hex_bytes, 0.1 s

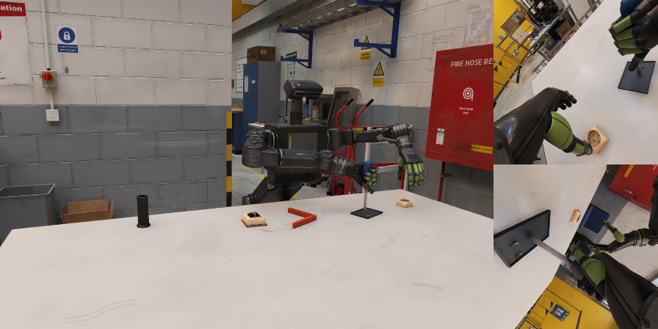R 506 339 1350, 53 27 -80, 81 13 58, 0, tips 66 96 79, 21 37 83, 6 30 72, -11 29 68, -27 40 74. L 675 348 1483, 1 100 0, -9 0 100, 85, tips 15 3 125, 21 -97 125, 4 -97 125, -12 -98 122, -28 -97 106. Base. Camera 468, 0 19 98, 100 -1 0

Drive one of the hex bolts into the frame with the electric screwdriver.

80E8087FC83680980FFFF8008008008008008008008008008008008008008008008008008008008008001BC800800800800800800800800800800800800800800800800800800
